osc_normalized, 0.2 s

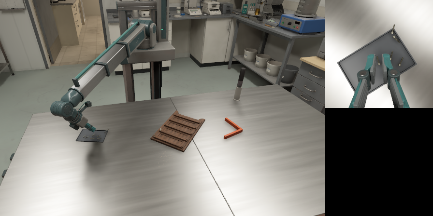R 658 -394 56, -36 40 -84, 73 68 1, 10. Base. Camera 1616 -243 773, -81 20 -55, 24 97 0

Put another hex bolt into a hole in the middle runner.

[-0.003, -0.005, -0.009, 0.004, 0.004, 0.008, 0.78, 0.000, 0.000, 0.000]
